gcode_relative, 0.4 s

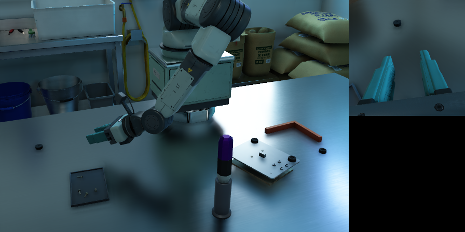R 185 -386 829, -57 -72 -40, -78 62 0, 38. Camera 1160 -483 1364, -84 30 -44, 34 94 -1

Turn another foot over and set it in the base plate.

G91 G1 X-42.8 Y-78.2 Z-4.3 A0.8 B-0.5 C-13.1 S37.8
